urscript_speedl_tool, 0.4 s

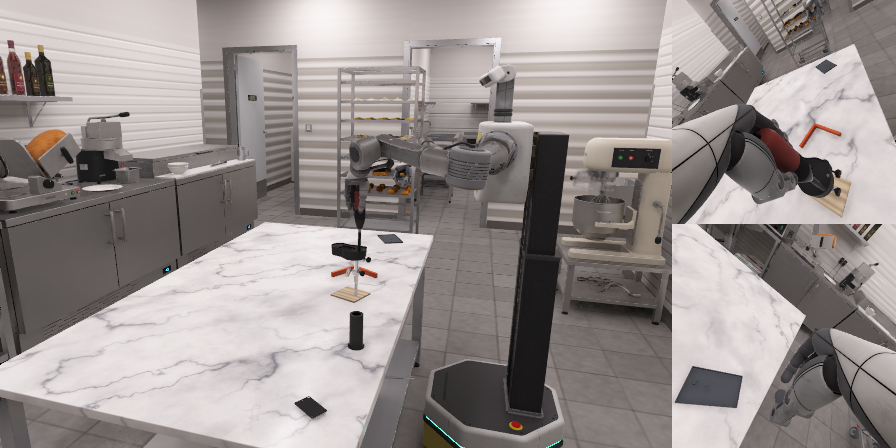R 345 394 2383, 0 100 0, -98 0 22, 3, tips 17 37 122, 19 65 123, 7 47 80, -11 43 72. L 79 331 1531, 2 100 4, 24 3 -97, 28, tips 16 -32 133, 27 -77 135, 7 -75 135, -11 -72 131. Base. Camera 1424, 0 24 97, 100 0 0

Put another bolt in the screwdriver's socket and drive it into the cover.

speedl(in_tool([0.001, 0.000, -0.001, 0.00, 0.00, 0.00]), a=5) # right
rq_move(247) # right
set_thumb([0.000, 0.000, 0.000]) # right
set_index([0.000, 0.000, 0.000]) # right
set_middle([0.000, 0.000, 0.000]) # right
set_ring([0.000, 0.000, 0.000]) # right
speedl(in_tool([0.002, -0.001, -0.025, 0.00, 0.00, 0.00]), a=5) # left
rq_move(223) # left
set_thumb([0.000, 0.000, 0.000]) # left
set_index([0.000, 0.000, 0.000]) # left
set_middle([0.000, 0.000, 0.000]) # left
set_ring([0.000, 0.000, 0.000]) # left
set_base([0.000, 0.000, 0.000])
